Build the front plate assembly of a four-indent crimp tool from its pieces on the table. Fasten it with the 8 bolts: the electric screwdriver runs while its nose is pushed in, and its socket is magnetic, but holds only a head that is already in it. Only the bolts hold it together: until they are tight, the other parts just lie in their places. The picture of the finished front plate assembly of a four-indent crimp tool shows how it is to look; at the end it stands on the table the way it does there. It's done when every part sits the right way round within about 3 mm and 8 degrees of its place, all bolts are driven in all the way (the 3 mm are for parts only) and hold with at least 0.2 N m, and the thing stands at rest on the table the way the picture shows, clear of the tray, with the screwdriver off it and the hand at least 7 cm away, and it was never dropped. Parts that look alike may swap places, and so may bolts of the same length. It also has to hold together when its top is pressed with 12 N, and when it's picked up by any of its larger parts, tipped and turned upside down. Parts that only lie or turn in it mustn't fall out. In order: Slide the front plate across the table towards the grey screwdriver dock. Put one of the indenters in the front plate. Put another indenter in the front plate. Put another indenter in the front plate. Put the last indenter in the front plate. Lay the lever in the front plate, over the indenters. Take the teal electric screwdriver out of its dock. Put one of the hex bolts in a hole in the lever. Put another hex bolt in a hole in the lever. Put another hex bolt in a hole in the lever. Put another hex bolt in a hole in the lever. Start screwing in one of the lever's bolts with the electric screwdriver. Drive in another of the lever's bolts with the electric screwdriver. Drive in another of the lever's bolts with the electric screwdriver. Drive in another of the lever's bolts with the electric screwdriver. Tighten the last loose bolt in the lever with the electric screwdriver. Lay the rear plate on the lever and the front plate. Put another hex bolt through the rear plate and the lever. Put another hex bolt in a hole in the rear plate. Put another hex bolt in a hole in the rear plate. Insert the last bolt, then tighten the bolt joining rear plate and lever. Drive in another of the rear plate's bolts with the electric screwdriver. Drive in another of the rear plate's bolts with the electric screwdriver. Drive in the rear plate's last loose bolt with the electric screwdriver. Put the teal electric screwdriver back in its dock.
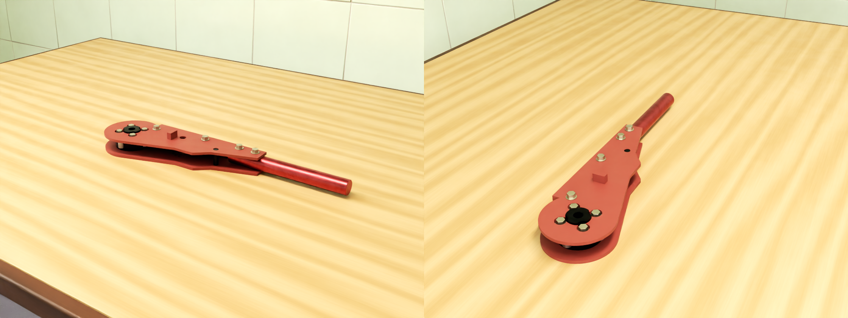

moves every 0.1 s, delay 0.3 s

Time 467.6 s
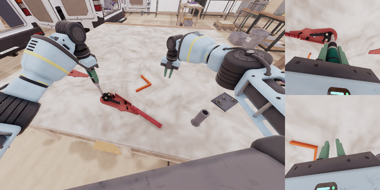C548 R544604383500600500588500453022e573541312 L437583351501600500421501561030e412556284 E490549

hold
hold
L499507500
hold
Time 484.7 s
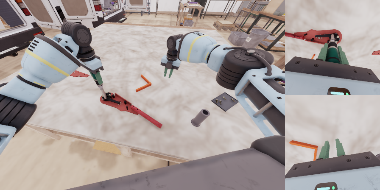C548 R544603383500600500588500453022e573541312 L444583347500600500421500561030e410555283 E490549

L499506500
hold
L500506500
L500506500
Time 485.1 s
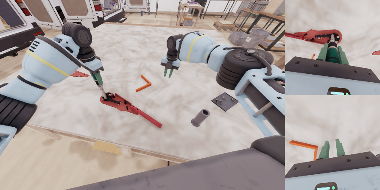C548 R544603383500600500588500453022e573541312 L444584347500600500421500561030e410556283 E490549

hold
L500506500
hold
L500507500
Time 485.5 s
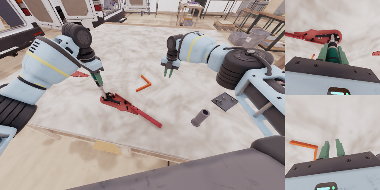C548 R544603383500600500588500453022e573541312 L444584347500600500421500561030e410556283 E490549

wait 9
Le509518500
hold
hold
hold
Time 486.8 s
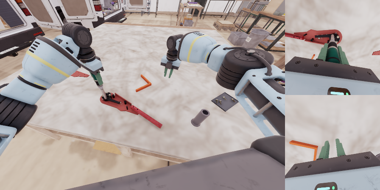C548 R544603383500600500588500453022e573541312 L444584347500600500421500561030e410556283 E490549

hold
hold
hold
hold
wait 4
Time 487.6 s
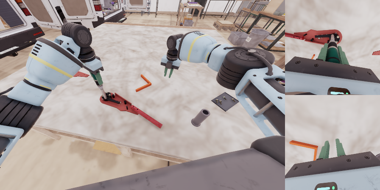C548 R544603383500600500588500453022e574540312 L444584346500600500421500561030e412559283 E490549

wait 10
L500503500
L500494500e496491500
L499485499e495482501
L499478499e495478501
L500474499
L500478500e499481502
L500484501
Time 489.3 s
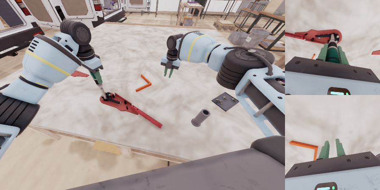C548 R544603382500600500588500453022e574540311 L444581346500600500421500561030e411556283 E490549

hold
L501498500
hold
hold
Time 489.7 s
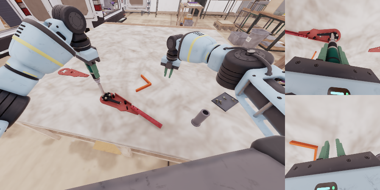C548 R544603383500600500588500453022e573541311 L443572346500600500421500561030e410548284 E490549

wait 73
Le496493499
Le492486497
Le491482497
Le491480496
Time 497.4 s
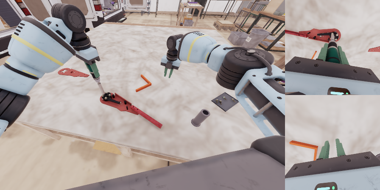C548 R544603383500600500588500453022e574541311 L444572346500600499421500561030e411548284 E490549

Le493480496
Le494479496
Le495480496
Le497480496
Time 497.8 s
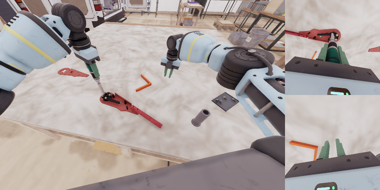C548 R544603382500600500588500453022e574540311 L443572346500600499421500561030e407541283 E490549

L500497500e498478496
Le499479496
Le500482497
Re502500500 Le501479496
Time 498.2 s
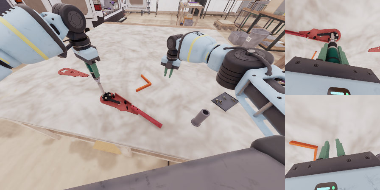C548 R544603383500600501588501453022e573541312 L444572347500600500421500561030e405530281 E490549

hold
hold
hold
hold
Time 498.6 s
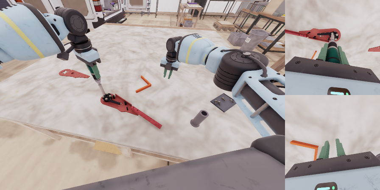C548 R544605382500600500588500453022e573542312 L443574346500600499421500561030e405524280 E490549

hold
hold
hold
hold
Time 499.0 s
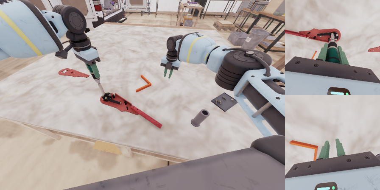C548 R544604383500600500588500453022e573542312 L443573347500600500421500561030e405524280 E490549

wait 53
B501502500
B502504500
B502506500
B503507500
B504509500
B505512500
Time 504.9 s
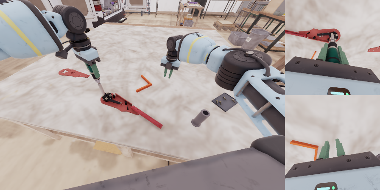C548 R544604383500600500588500453022e574542312 L443573347500600500421500561030e406524280 E490549

B505514500
B506515500
B507517500
B508519500
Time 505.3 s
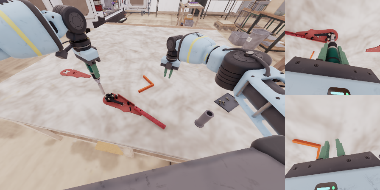C548 R544604383500600500588500453022e574542311 L443573347500600500421500561030e406524280 E490549

B508521500
B509522500
B509524500
B510525500
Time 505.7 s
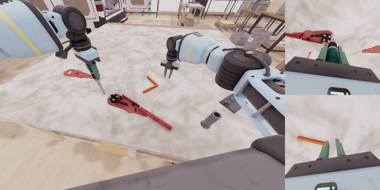C548 R544604383500600500588500453022e574542311 L443573347500600500421500561030e406524280 E490549

B511527500
B512528500
B512530500
B512531500
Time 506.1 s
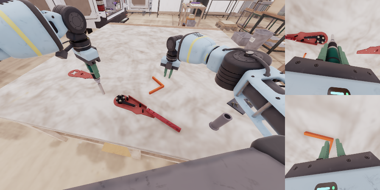C548 R544604383500600500588500453022e575542311 L443573347500600500421500561030e407524280 E490549

B513532499
B514534499
B514535500
B514536500
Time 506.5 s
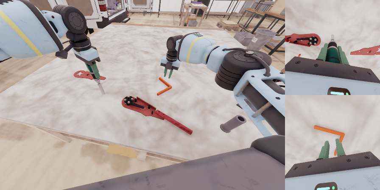C548 R544604383500600500588500453022e575542311 L443573347500600500421500561030e407524280 E490549

B515536500
B515537500
B515538500
B515539500
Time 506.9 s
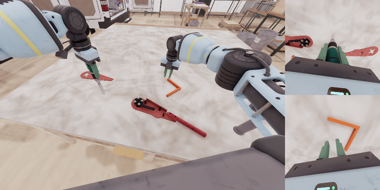C548 R544604383500600500588500453022e575542311 L443573347500600500421500561030e408524279 E490549

B516540500
B516540500
B517540500
B517540500
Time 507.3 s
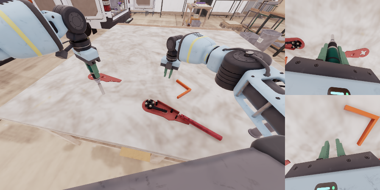C548 R544604383500600500588500453022e573542312 L443573347500600500421500561030e405524280 E490549

B516541500
B516541500
B516541500
B517541500
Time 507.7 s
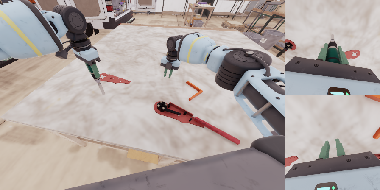C548 R544604383500600500588500453022e573542311 L443573347500600499421500561030e405524280 E490549

B517541500
B516540500
B516540499
B516540499
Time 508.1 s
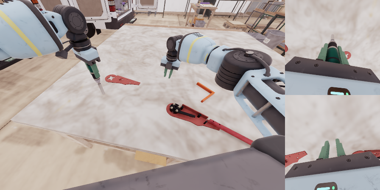C548 R544604383500600500588500453022e576542311 L443573347500600500421500561030e408524279 E490549

B516540500
B515539500
B515537500
B515536500
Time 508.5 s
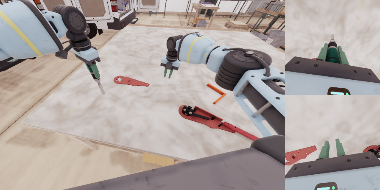C548 R544604383500600500588500453022e576542311 L443573347500600500421500561030e408524279 E490549

B515536500
B514535500
B514534500
B513533500
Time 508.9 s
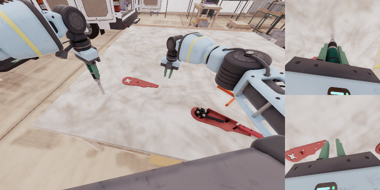C548 R544604383500600500588500453022e575542311 L443573347500600500421500561030e407524279 E490549

B513532500
B512531500
B512529500
B511528500
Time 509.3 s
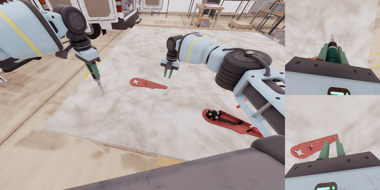C548 R544604383500600500588500453022e575542311 L443573347500600500421500561030e407524279 E490549

B510526500
B510525500
B510523500
B509521500
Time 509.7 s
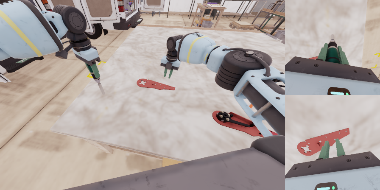C548 R544604383500600500588500453022e575542311 L443573347500600500421500561030e407524280 E490549

B508519500
B507518500
B506516500
B505515500
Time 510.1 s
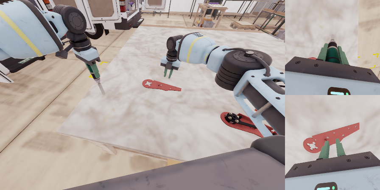C548 R544604383500600500588500453022e575542311 L443573347500600499421500561030e407524280 E490549

B505513500
B505511500
B504508500
B503506500
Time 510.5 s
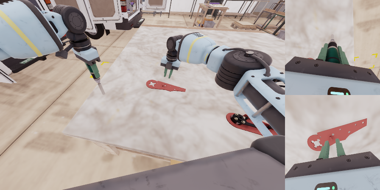C548 R544604383500600500588500453022e574542311 L443573347500600500421500561030e406524280 E490549

B502505500
hold
hold
hold
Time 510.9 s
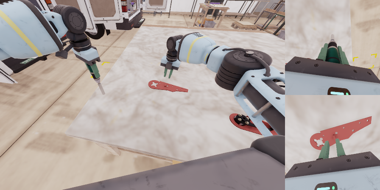C548 R544604383500600500588500453022e573542312 L443573347500600500421500561030e405524280 E490549

hold
hold
hold
hold
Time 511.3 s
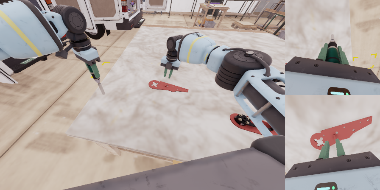C548 R544604383500600500588500453022e573542312 L443573347500600500421500561030e405524280 E490549

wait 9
R500503499500499500500
R500511495500498500500
R500518493500497500500
R500519493500496500500
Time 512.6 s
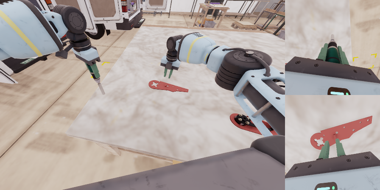C548 R544604383500600500588500453022e573542312 L443573347500600500421500561030e405524280 E490549

R499515495
R500507497500499500500
hold
hold
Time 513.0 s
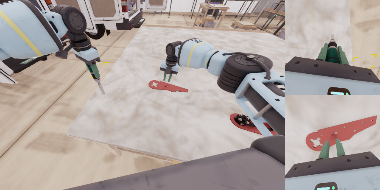C548 R544611380500600500590500457022e576544311 L443573347500600499421500561030e405524280 E490549

hold
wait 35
R500502500
R500510500
R501517500
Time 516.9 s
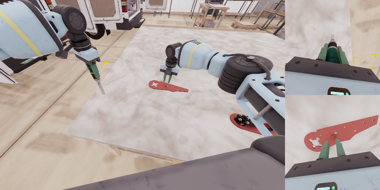C548 R544612380500600500591500458022e577545311 L443573347500600499421500561030e405524280 E490549

R501519500
R500517500
R499514500
R500511500
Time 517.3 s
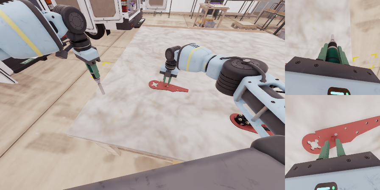C548 R544617380500600500591500458022e577547311 L443573347500600499421500561030e405524280 E490549

R500507500
R500502500
hold
hold
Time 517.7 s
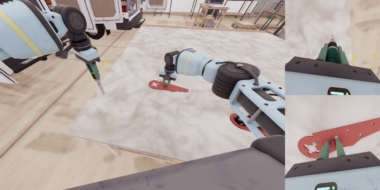C548 R544623380500600500591500458022e575551311 L443573347500600499421500561030e405524280 E490549

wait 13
R500500500500500500478
hold
hold
hold
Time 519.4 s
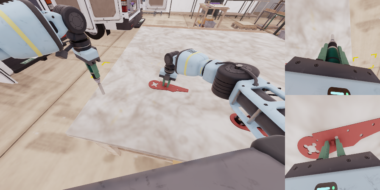C548 R544623380500600500591500458021e575551311 L443573347500600499421500561030e405524280 E490549

hold
hold
hold
hold
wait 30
